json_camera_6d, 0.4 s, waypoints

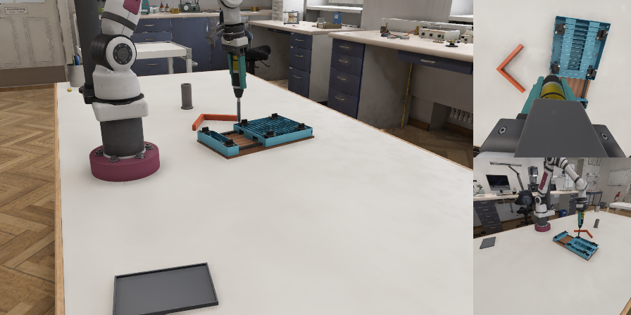R 7 -224 1253, 10 89 45, 57 31 -76, 33. Camera 1186, 0 -93 -38
{"arm": {"position": [0.007, -0.224, 1.253], "rotation": [0.812, -0.333, 0.479, 0.574, 0.313, -0.757], "gripper": 0.033}}

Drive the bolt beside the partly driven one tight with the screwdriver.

{"arm": {"position": [0.009, -0.223, 1.254], "rotation": [0.812, -0.332, 0.480, 0.574, 0.312, -0.757], "gripper": 0.001}}
